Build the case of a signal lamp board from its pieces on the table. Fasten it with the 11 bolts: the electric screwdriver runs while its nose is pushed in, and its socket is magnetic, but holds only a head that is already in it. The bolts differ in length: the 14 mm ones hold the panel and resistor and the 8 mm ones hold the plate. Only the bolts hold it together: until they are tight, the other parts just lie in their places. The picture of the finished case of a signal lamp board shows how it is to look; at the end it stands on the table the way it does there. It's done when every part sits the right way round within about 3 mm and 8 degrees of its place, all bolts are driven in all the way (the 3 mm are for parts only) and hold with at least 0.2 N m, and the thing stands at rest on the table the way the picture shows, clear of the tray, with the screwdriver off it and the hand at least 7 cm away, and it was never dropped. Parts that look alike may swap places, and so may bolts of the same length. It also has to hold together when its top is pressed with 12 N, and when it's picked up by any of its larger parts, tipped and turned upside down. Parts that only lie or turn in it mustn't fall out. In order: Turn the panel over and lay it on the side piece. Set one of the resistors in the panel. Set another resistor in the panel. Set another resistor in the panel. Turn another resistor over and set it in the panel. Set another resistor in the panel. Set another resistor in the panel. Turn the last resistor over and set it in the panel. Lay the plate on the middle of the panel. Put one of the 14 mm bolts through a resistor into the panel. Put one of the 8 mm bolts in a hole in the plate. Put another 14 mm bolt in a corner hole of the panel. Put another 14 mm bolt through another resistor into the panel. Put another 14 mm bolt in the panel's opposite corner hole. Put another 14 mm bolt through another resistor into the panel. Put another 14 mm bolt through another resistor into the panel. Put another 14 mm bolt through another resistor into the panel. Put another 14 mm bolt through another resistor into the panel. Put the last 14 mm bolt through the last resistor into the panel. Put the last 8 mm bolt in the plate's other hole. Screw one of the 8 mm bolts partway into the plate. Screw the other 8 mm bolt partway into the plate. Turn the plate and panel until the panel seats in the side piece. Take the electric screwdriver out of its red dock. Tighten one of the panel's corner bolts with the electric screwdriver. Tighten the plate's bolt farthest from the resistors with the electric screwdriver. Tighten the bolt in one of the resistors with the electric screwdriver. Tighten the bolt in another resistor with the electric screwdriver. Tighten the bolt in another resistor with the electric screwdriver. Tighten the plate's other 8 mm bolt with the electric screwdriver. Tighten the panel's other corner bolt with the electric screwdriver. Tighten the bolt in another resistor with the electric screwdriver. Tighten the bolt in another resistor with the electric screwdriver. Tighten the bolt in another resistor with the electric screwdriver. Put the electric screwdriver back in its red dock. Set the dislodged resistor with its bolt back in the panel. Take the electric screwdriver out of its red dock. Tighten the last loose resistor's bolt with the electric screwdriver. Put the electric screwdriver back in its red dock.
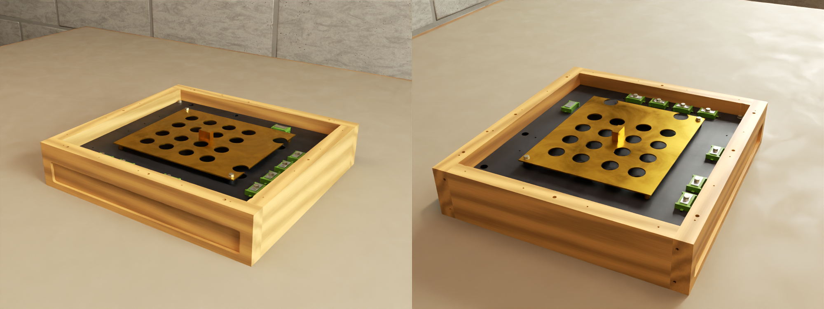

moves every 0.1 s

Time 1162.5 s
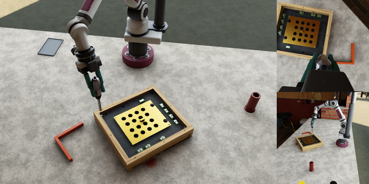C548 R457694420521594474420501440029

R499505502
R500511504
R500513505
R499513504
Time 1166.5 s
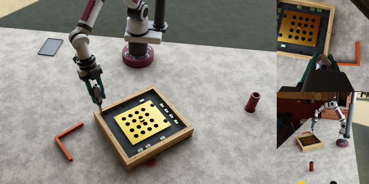C548 R457705421522594473420501441029

hold
hold
hold
hold
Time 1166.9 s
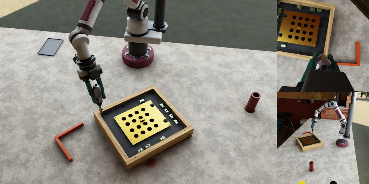C548 R457705421522594473420501441029

R499503501
hold
hold
R499503501
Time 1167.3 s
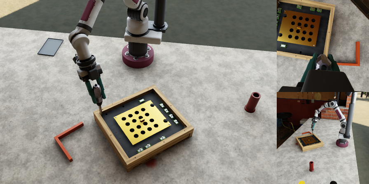C548 R457706421522594473420501441029

hold
R499504501
hold
hold
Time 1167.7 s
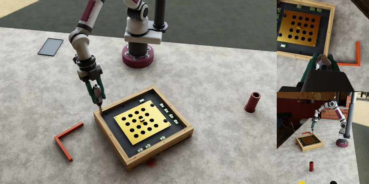C548 R457706421522594473420501441029

hold
hold
hold
hold
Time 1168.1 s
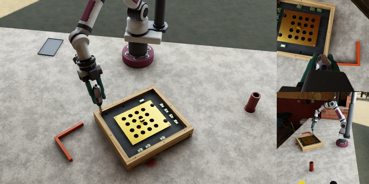C548 R457706421522594473420501441029

R499504501
hold
hold
hold
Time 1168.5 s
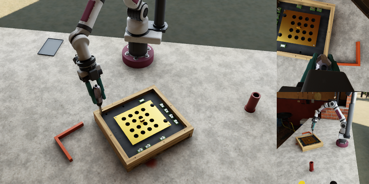C548 R457706421522594473420501441029

hold
R499504501
hold
hold
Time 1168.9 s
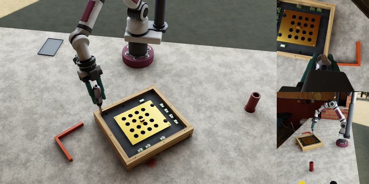C548 R457706421522594473420501441029

hold
hold
hold
hold
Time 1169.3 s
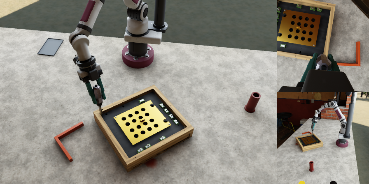C548 R457706421522594473420501441029

hold
hold
hold
hold
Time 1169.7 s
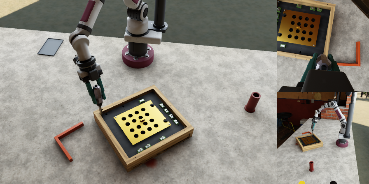C548 R457707421522594473420501440029

hold
hold
R499502501
R499499501
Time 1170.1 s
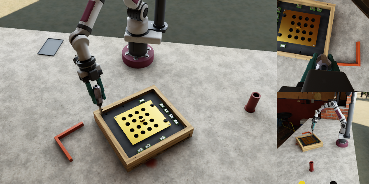C548 R457707421522594473420501440029

R499499501
hold
hold
hold
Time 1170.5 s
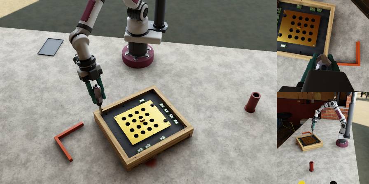C548 R457706421522594473420501441029

hold
hold
hold
hold
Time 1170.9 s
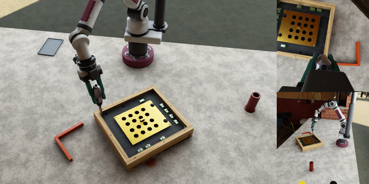C548 R457706421522594473420501441029

hold
hold
hold
hold
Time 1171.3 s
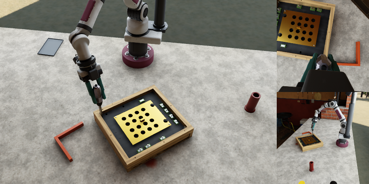C548 R457706421522594473420501441029

hold
hold
hold
hold
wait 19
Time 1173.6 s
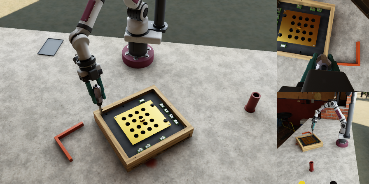C548 R457706421522594473420501441029

hold
hold
hold
hold
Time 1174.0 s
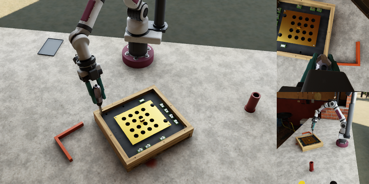C548 R457706421522594473420501441029

hold
hold
hold
R499500501
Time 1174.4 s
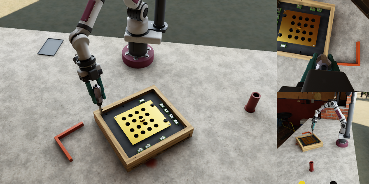C548 R457706421522594473420501441029

hold
R499498501
R499497501
R499495501
R499493501
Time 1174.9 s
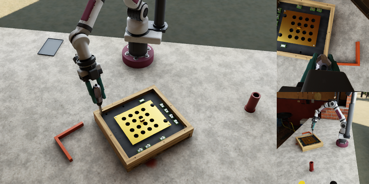C548 R457705421521594473420501441029

R500492500
R499490499
R501488499
R507486498
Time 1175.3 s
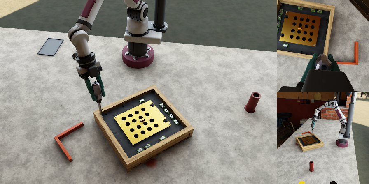C548 R457702421521594474420501440029

R517485497
R527485495500500499500
R533485494
R528488495499499499500
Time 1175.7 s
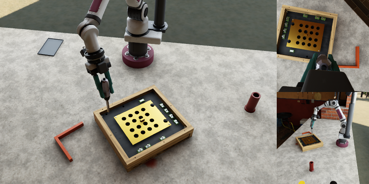C548 R467695419521594474419501441029

R518492497
R508496499
hold
R500499500
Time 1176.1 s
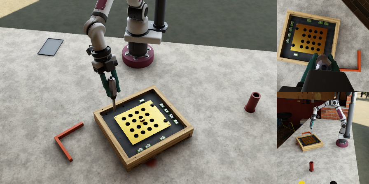C548 R472693419521594473420501440029

hold
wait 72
R500502500
R500507500
R501512499
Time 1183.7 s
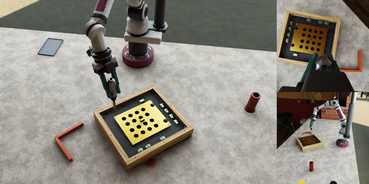C548 R472695419521594473420501440029

R501516499
R500516499
R500511500
R500506500
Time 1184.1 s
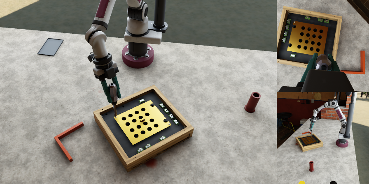C548 R472701418521594473420501440029

R500504500
R500503500
R500502500
R500502500
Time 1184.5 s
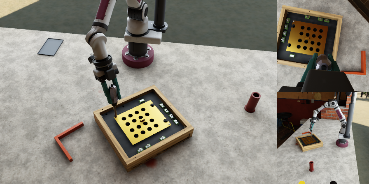C548 R472703418521594473420501440029

R500502500
R500504500
hold
R500503501
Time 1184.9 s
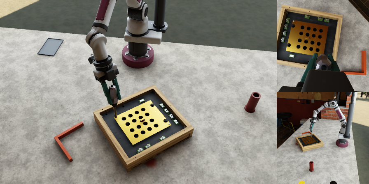C548 R472703418521594473420501440029

hold
hold
R500502500
R500501500
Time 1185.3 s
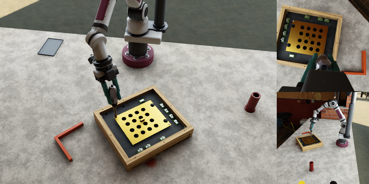C548 R472703418522594473420501440029

R500499500
hold
R500500500
hold
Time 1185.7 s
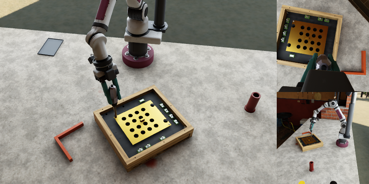C548 R472703418521594473420501440029

hold
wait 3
R500502500
R500503500
R500504500
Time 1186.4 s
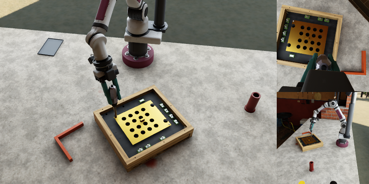C548 R472703418521594473420501440029

R500504500
R500504500
R500504500
hold
